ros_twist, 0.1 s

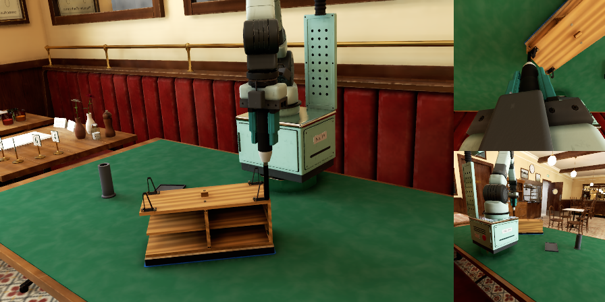R 400 230 290, 1 -2 -100, 24 -97 2, 33. Camera 1178 846 573, -69 -66 -30, -67 74 -8

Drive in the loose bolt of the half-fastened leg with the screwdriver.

twist: {linear: {x: 0.000, y: 0.000, z: 0.000}, angular: {x: 0.00, y: 0.00, z: 0.00}}
gripper: {position: 0.000}
